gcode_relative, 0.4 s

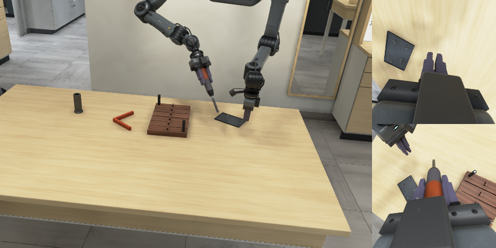R 395 5 242, 39 56 -73, 81 -58 -1, 34. L 414 230 108, -14 -6 -99, 98 12 -14, 8. Base. Camera 1960 490 893, -82 -30 -48, -37 93 6

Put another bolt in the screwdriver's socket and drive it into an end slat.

T1 G91 G1 X-12.2 Y-91.0 Z12.4 A-10.8 B7.5 C-0.6 S0.0
T2 G91 G1 X-86.6 Y-27.2 Z-29.5 A9.5 B-0.8 C33.3 S18.0
